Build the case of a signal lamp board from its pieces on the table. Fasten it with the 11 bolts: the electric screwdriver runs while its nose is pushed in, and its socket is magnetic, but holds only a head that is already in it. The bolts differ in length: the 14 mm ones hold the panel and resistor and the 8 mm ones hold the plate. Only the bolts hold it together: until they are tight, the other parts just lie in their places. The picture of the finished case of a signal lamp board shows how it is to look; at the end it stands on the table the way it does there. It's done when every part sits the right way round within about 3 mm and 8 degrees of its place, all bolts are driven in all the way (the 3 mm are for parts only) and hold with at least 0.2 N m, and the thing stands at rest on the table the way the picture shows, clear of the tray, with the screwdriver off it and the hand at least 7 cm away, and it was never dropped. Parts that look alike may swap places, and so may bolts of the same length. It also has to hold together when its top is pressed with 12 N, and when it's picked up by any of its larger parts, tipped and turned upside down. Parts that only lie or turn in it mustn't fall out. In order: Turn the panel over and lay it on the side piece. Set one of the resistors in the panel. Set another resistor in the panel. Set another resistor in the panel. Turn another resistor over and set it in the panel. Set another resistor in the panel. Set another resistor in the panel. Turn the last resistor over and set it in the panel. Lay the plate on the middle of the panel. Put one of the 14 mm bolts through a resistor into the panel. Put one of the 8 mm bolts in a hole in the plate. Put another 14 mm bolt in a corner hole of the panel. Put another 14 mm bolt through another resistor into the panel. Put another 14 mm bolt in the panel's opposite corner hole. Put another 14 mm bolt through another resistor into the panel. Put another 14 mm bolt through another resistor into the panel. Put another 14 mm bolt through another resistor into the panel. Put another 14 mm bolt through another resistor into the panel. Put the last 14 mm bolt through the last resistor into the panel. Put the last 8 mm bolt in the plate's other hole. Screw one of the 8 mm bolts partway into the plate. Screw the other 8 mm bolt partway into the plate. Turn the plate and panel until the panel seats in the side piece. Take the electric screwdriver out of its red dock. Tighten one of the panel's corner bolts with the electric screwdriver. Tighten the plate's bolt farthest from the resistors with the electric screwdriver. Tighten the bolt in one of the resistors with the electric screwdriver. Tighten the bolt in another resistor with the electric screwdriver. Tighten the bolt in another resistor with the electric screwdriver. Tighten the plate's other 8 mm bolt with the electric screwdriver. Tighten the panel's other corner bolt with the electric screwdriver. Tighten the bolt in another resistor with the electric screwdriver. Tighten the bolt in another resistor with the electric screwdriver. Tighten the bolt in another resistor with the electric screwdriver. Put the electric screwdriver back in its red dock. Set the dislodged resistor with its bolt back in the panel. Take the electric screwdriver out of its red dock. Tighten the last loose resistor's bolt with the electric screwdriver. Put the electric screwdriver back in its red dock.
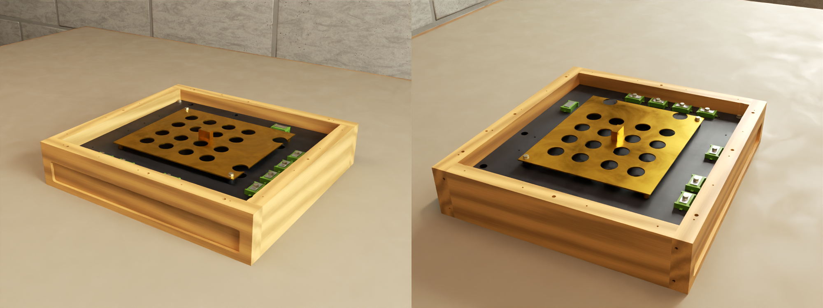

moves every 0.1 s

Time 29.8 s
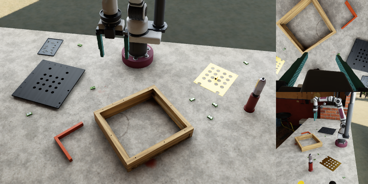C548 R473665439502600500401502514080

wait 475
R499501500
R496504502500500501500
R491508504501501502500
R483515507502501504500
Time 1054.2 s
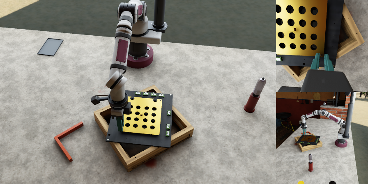C548 R478722400501600501485501401012

R499505501
R499505501
R499505501
R499504501
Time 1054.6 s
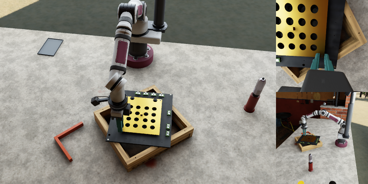C548 R478724400501600501485501401012

R500503500
R500502500
hold
hold
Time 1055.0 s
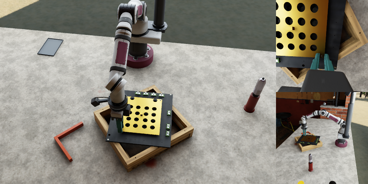C548 R478725400501600501485501401012

R500500500500500500495
hold
hold
R500500500500500500497
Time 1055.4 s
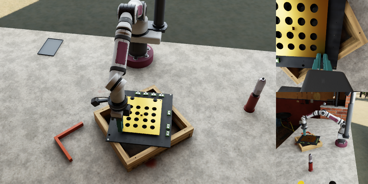C548 R478725400501600501485501401006

hold
hold
R500500500500500500507
hold
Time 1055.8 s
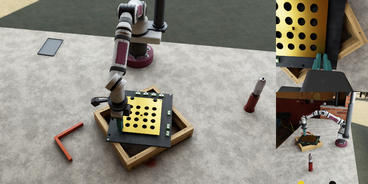C548 R478725400501600501485501401006

hold
hold
R500500500500502500500
R500500500500520500500
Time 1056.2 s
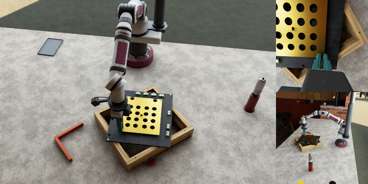C548 R478725400501600501481501402006

R500501500500541500500
R500501500500551501500
R500501500500553501500
R500501500500554500500
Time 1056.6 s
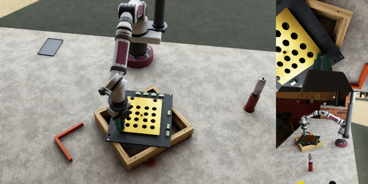C548 R478725400501600501419501441006

R500501500500554500500
R500501500501554500500
R500501500501554500500
R500500500500554500500
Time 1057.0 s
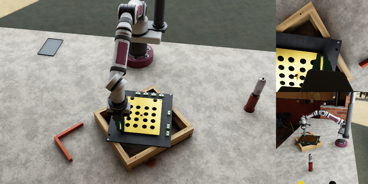C548 R478725400501600501400501507006

R500500500500554500500
R500500500500554500500
R500500500500554500500
R500500500500554500500
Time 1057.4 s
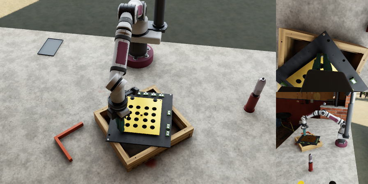C548 R478725400501600501436500577006

R500500500500554500500
R500500500500554500500
R500500500500554500500
R500500500500553500500
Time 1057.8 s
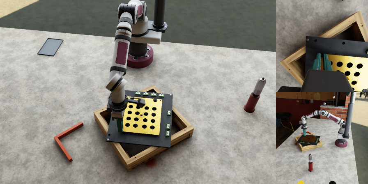C548 R478725400501600501510499599006

R500500500500553500500
R500500500500554500500
R500500500500554500500
R500500500500554500500
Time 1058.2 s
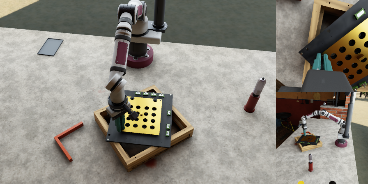C548 R478725400501600501578499563006

R500500500500554500500
R500500500500554501500
R500500500500552501514
R500500500500534500506
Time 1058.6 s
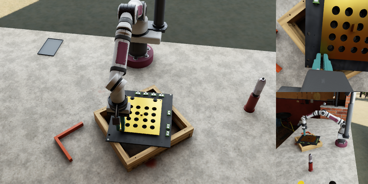C548 R478725400501600501598499482015

R500500500500513500500
R500499500
hold
hold
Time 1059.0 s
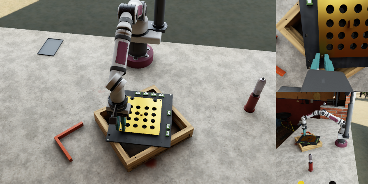C548 R478725400501600501597499477012

hold
hold
hold
hold
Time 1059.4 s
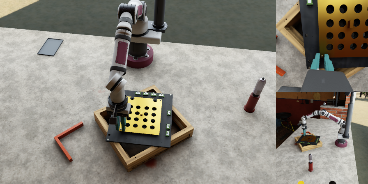C548 R478725400501600501597499477012

hold
hold
hold
hold
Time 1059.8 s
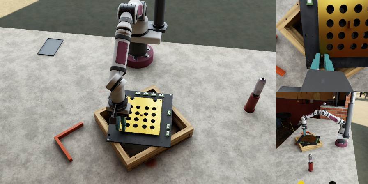C548 R478725400501600501597499477012

hold
hold
hold
hold
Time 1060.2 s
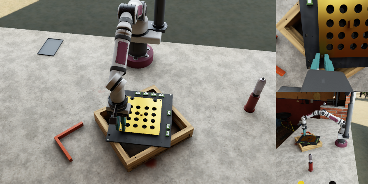C548 R478725400501600501597499477012

hold
hold
hold
hold
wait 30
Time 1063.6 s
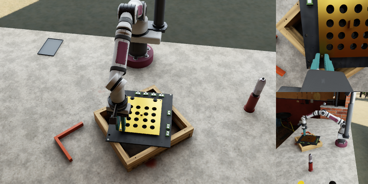C548 R478725400501600501597499477012

R500500500500491500500
R500500500500471500500
R500500500500455500500
R500500500500450500500
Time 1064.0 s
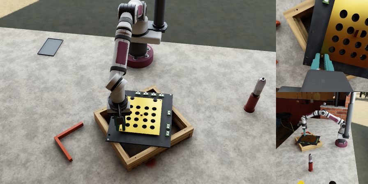C548 R478725400501600501599499515012

R500500500500450499500
R500500500500449499500
R500501500500449500500
R500500500500449500500
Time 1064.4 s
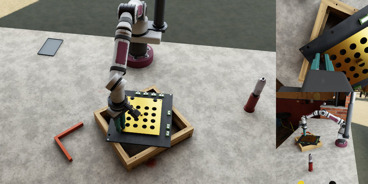C548 R478725400501600500562499578012

R500500500500449500500
R500499500500449499500
R500499500500449499500
R500500500500449500500
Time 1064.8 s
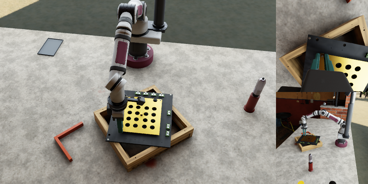C548 R478724400502600500491500600012

R500500501500450500500
R500500500500449500500
R499500500500449500500
R500500500500449500500
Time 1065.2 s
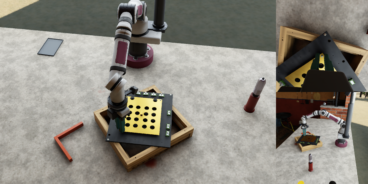C548 R478725400502600500426501567012

R500500500500449500500
R500500500500449500500
R500500501500449500500
R500500500500449500500
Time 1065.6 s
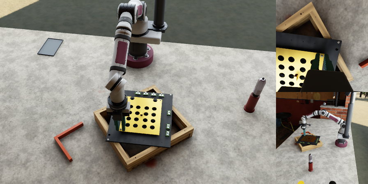C548 R478725400502600501400502507012

R500500500500449500500
R500500500500449500500
R500500500500450500500
R500500500500449500500
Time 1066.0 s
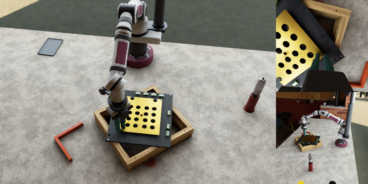C548 R478725400501600501429502430012

R500500500500449500500
R500500500500449500500
R500500500500449500500
R500500500499449500500
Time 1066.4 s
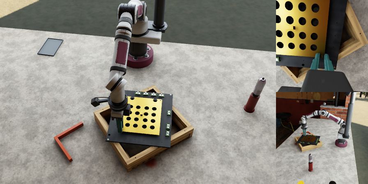C548 R478725400501600501487502401012

R500500500499449499500
R500499500500449499500
R500499499500459500500
R500500500500478500500
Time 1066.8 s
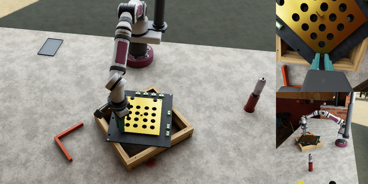C548 R478724400501600501562500422012

hold
hold
R500500500500501500494
hold
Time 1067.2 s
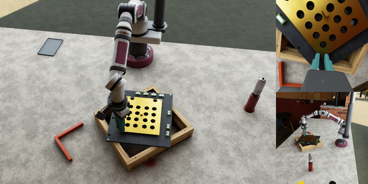C548 R478724400501600501566500425012

hold
hold
hold
hold
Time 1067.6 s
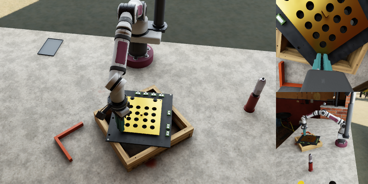C548 R478724400501600501566500425006

hold
hold
R500500500500510500500
R500501500500531500500
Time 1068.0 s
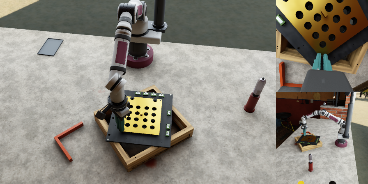C548 R478724400501600501562500422006

R500501500500547501500
R499501500500554501500
R499501500500555500500
R499502500501555500500
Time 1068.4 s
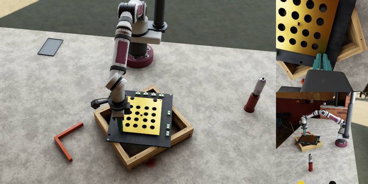C548 R478724400501600500492501400005

R499502500501555500500
R500502500500554501500
R500502500500554501500
R500502500500555500500
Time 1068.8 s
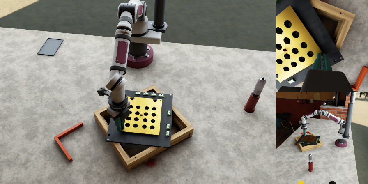C548 R478724400501600501423501436005

R500502501500555500500
R500502501501555500500
R500502501501555500500
R500502501500555500500
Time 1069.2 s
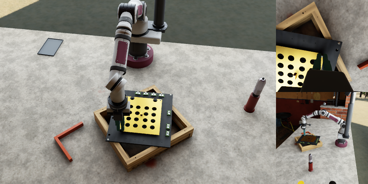C548 R478724400501600501400501502005

R500501501500555500500
R500502501501555500500
R500502500501555500500
R500501501500554500500
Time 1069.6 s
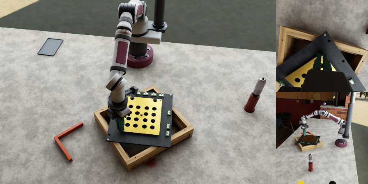C548 R478724400501600501440500580005

R500501501500555500500
R500501500500555500500
R500501500500554500500
R500501500500554500500
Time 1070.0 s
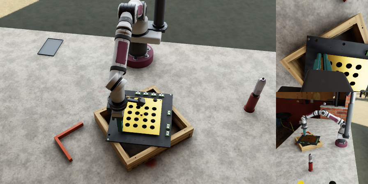C548 R478724400501600500506500600005

R500501500500555500500
R500501500500555500500
R500502500500555500500
R500502500500554500500
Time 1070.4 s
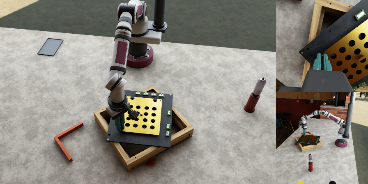C548 R478724400501600501577499564005

R500502500500554501500
R500502500500554501500
R500501500500544500507
R500500500500523500500
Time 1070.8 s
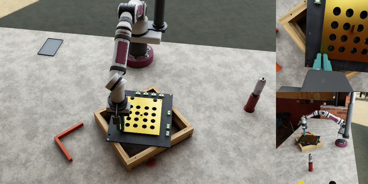C548 R478724400501600501600499491005

hold
hold
hold
hold
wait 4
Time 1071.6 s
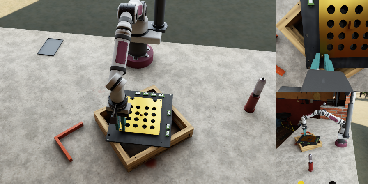C548 R478724400501600501598499479012

R500500500500490500500
R500500500500469500500
R500500500500453500500
R500500500500447500500
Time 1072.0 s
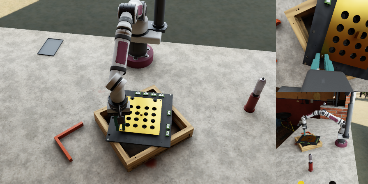C548 R478724400501600501598499518012

R500500500500445499500
R500500500500445499500
R500500500500445500500
R500500500500446500500
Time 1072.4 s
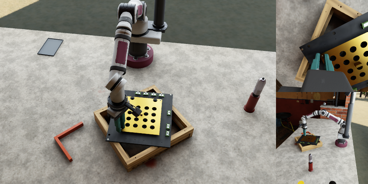C548 R478724400501600500554499584012

R500500499500446500500
R500500499500446499500
R501500500500446499500
R500500501500445500500
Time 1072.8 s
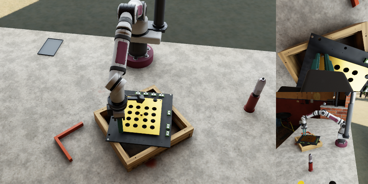C548 R478724400502600500478500597012

R500500501500445500500
R500500500500445500500
R500500500500446500500
R500501500500446500500
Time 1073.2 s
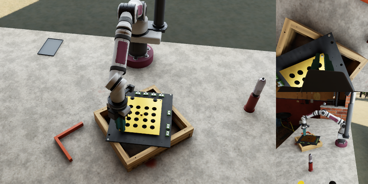C548 R478724400502600501414501551012

R500500500500446500500
R500500500500445500500
R500500500500445500500
R500500500500445500500
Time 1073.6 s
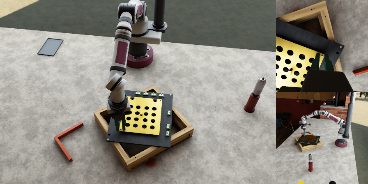C548 R478725400502600501404502473012

R500500500500445500500
R500500500500445500500
R500500500500446500500
R500500500500446500500
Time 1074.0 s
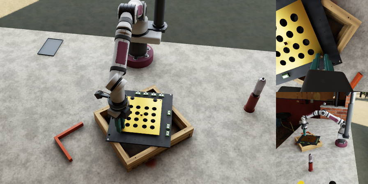C548 R478725400501600501453502412012

R500500500500446500500
R500500500500446500500
R500500500499445499500
R500500499499445499500
